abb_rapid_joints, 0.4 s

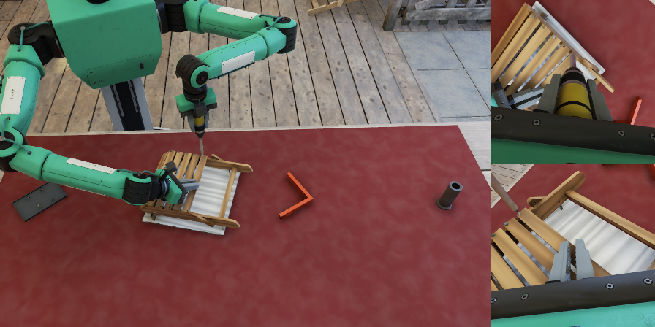R joints 80 21 -94 75 -45 50 -72, 632 83 95, -19 80 -57, 97 23 0, 8. L joints 95 40 -82 111 -82 99 -110, 522 154 227, 0 0 -100, 3 100 0, 34. Torso joints 548. Base. Camera 1401 -94 1136, -58 27 -77, 41 91 1
T_ROB_R: MoveAbsJ [79.8,20.7,-93.6,75.2,-45.1,50.4,-72.1], vmax, fine, tool0;
T_ROB_R: g_MoveTo 8.1;
T_ROB_L: MoveAbsJ [95.2,40.4,-82.4,111.4,-82.3,98.7,-109.8], vmax, fine, tool0;
T_ROB_L: g_MoveTo 33.7;
Set_torso [547.6];
Set_base [0.0,0.0,0.0];

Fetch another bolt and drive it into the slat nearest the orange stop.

T_ROB_R: MoveAbsJ [79.9,20.5,-94.0,75.0,-45.2,50.6,-71.8], vmax, fine, tool0;
T_ROB_R: g_MoveTo 9.1;
T_ROB_L: MoveAbsJ [94.7,40.3,-82.7,111.4,-82.8,98.3,-109.9], vmax, fine, tool0;
T_ROB_L: g_MoveTo 0.3;
Set_base [-0.1,-0.1,0.0];
